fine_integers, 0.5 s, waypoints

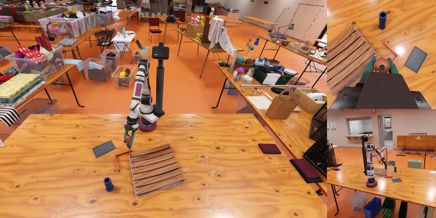R 323 166 194, 41 11 -91, 26 -97 0, 34. Camera 667 728 979, -61 -50 -62, -66 75 5
32334,16585,19397,-29921,-3982,-6575,3420

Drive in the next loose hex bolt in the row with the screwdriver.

32262,16480,18865,-29943,-3979,-6552,20
